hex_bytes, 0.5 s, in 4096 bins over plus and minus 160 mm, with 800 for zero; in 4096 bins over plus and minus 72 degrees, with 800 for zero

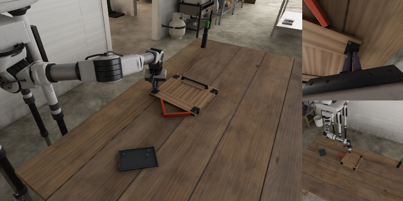R 27 642 972, 1 98 19, -100 0 7, 5. Base. Camera 672, 0 60 80, 100 0 0

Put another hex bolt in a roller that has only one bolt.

7FF8038278048007F8E49800800800
